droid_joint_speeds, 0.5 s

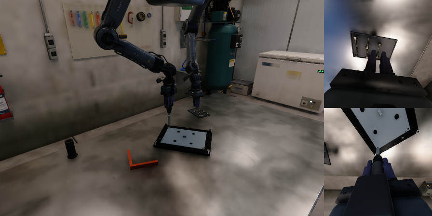R joints -16 31 -72 100 16 -64 48, 49 -93 174, 0 0 -100, 22 -98 0, 32. L joints -42 10 -21 75 16 -32 91, -15 236 61, 2 11 -99, -98 22 1, 16. Torso joints 774. Base. Camera 814 -782 608, -70 58 -40, 64 77 -1

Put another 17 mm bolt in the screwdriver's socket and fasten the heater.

[0.00, 0.00, 0.00, 0.00, 0.00, 0.00, 0.00, 0.77, 0.00, 0.00, -0.01, -0.01, 0.02, 0.02, -0.01, 0.88, 0.000, 0.000, 0.000, 0.000]
